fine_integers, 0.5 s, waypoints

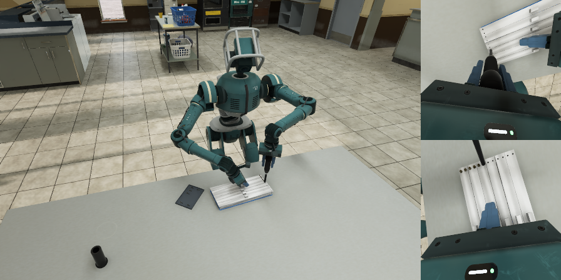R 494 -119 41, 0 59 -81, 100 0 1, 0. L 493 -8 154, 1 0 -100, -50 -87 0, 35. Base. Camera 1366 -572 999, -79 23 -57, 28 96 0
49391,-11890,4115,-18577,-18634,-6133,0,49309,-755,15353,-30331,8154,-114,3463,0,0,0

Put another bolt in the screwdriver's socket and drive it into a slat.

49401,-11945,3633,-18620,-18633,-6088,0,49314,-764,14858,-30310,8148,38,0,15,23,-4
